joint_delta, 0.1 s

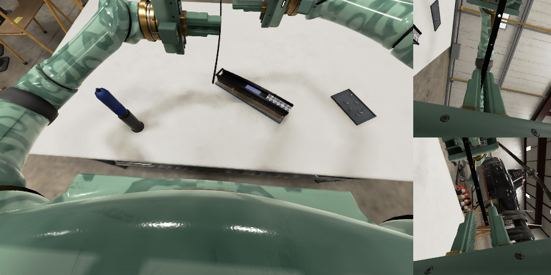R joints 98 33 -94 67 -16 71 152, 617 -45 290, -6 100 0, 0 0 100, 20. L joints 66 39 -52 105 146 -48 41, 503 6 290, -1 -100 0, 0 0 100, 6. Torso joints 233. Base. Camera 169 4 480, 36 2 -93, 7 -100 0

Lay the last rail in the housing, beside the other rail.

R497482503484502501498500 L500500500501499501500494 B500500500
